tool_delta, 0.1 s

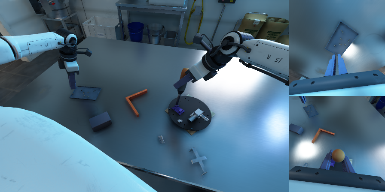R 156 396 438, -34 86 37, 74 1 68, 34. L -382 492 526, -26 96 -6, 54 9 -84, 10. Base. Head 33 48. Camera 1319, 0 74 68, 100 0 0

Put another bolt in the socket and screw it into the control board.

R500500499500500500466 L507507502493503471500 B500500500 E499500
